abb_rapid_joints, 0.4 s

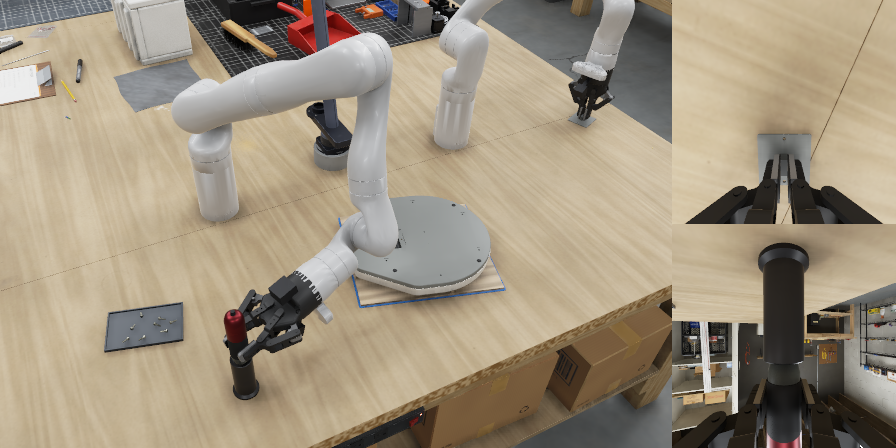R joints 33 62 12 105 75 73 16, 554 -432 889, 30 -94 -17, 95 30 0, 33. L joints -97 42 -26 114 33 32 117, 139 724 789, 0 -1 -100, -94 -35 1, 7. Camera 1199 -571 1741, -67 32 -67, 44 90 0
T_ROB_R: MoveAbsJ [32.9,61.7,11.8,105.2,75.3,72.7,15.7], vmax, fine, tool0;
T_ROB_R: g_MoveTo 33.0;
T_ROB_L: MoveAbsJ [-96.9,41.6,-26.3,113.8,33.3,32.5,117.0], vmax, fine, tool0;
T_ROB_L: g_MoveTo 6.7;

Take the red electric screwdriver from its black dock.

T_ROB_R: MoveAbsJ [32.9,58.7,12.1,106.0,75.3,73.1,18.0], vmax, fine, tool0;
T_ROB_R: g_MoveTo 19.6;
T_ROB_L: MoveAbsJ [-98.1,39.2,-28.4,113.6,31.4,35.3,118.1], vmax, fine, tool0;
T_ROB_L: g_MoveTo 0.0;
